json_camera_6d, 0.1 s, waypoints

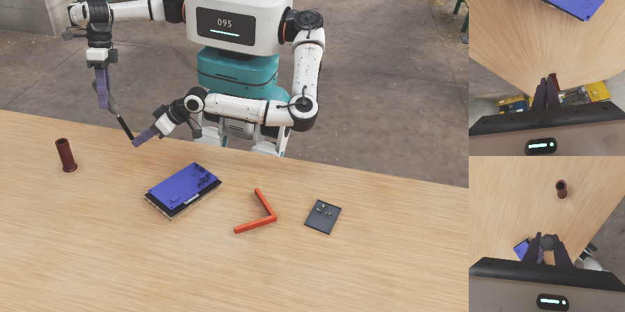R -389 -162 1199, -5 90 43, -6 -43 90, 30. L -306 -45 1256, -76 44 47, -21 53 -82, 4. Base. Camera 893, 1 -77 -64
{"right": {"position": [-0.389, -0.162, 1.199], "rotation": [-0.997, -0.020, -0.080, -0.063, -0.430, 0.901], "gripper": 0.030}, "left": {"position": [-0.306, -0.045, 1.256], "rotation": [0.616, 0.724, 0.309, -0.207, 0.528, -0.824], "gripper": 0.004}, "base": [0.000, 0.000, 0.000]}

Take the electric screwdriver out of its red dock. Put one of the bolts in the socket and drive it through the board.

{"right": {"position": [-0.389, -0.164, 1.201], "rotation": [-0.978, -0.151, 0.145, 0.204, -0.524, 0.827], "gripper": 0.000}, "left": {"position": [-0.307, -0.046, 1.257], "rotation": [0.613, 0.724, 0.316, -0.200, 0.528, -0.825], "gripper": 0.000}, "base": [0.000, 0.000, 0.000]}
